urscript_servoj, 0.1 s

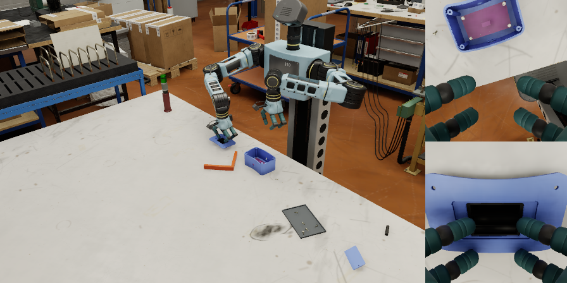R joints 77 18 -85 82 -99 90 -24, 476 -31 11, -8 1 -100, -3 -100 0, 35, tips 19 -26 110, 19 26 110, -19 26 110, -19 -25 110. L joints 96 60 -82 114 -82 101 -55, 428 236 167, 0 0 -100, -34 -94 0, 36, tips 19 26 110, 19 -26 110, -19 -25 110, -19 26 110. Torso joints 577. Base. Camera 1436 1199 929, -50 -70 -51, -79 61 -6
servoj([1.3375, 0.3135, -1.4898, 1.4348, -1.7194, 1.5791, -0.4251]) # right
rq_move(175) # right
set_thumb([0.019, -0.026, 0.110]) # right
set_index([0.019, 0.026, 0.110]) # right
set_middle([-0.019, 0.026, 0.110]) # right
set_ring([-0.019, -0.025, 0.110]) # right
servoj([1.6766, 1.0530, -1.4277, 1.9840, -1.4285, 1.7646, -0.9686]) # left
rq_move(174) # left
set_thumb([0.019, 0.026, 0.110]) # left
set_index([0.019, -0.026, 0.110]) # left
set_middle([-0.019, -0.025, 0.110]) # left
set_ring([-0.019, 0.026, 0.110]) # left
set_torso([0.577])
set_base([0.000, 0.000, 0.0000])

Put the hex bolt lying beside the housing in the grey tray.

servoj([1.3720, 0.3092, -1.4673, 1.4243, -1.6921, 1.6152, -0.4331]) # right
rq_move(174) # right
set_thumb([0.019, -0.026, 0.111]) # right
set_middle([-0.019, 0.026, 0.109]) # right
set_ring([-0.019, -0.026, 0.110]) # right
servoj([1.6767, 1.0537, -1.4275, 1.9849, -1.4284, 1.7644, -0.9684]) # left
rq_move(172) # left
set_thumb([0.019, 0.027, 0.111]) # left
set_index([0.019, -0.026, 0.111]) # left
set_middle([-0.019, -0.025, 0.109]) # left
set_base([0.000, 0.000, 0.0001])
